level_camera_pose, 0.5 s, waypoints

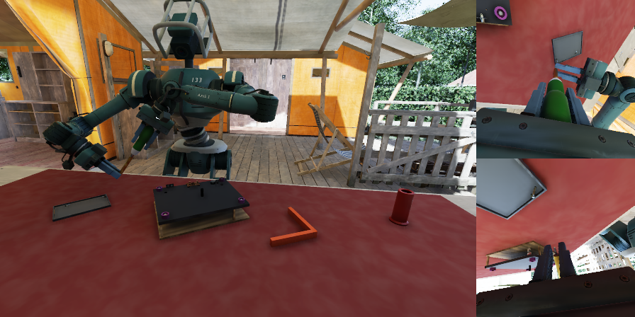R -417 287 715, 69 71 16, -23 0 97, 12. L -331 178 735, -57 81 -13, -79 -59 -19, 34. Base. Camera 370, 1 30 95, 100 -2 0
R396572429569571516477500597012 L417544434443581487421441481034 B500500500

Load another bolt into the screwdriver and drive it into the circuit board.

R391568428568571518467508594012 L422539434445582488419443487000
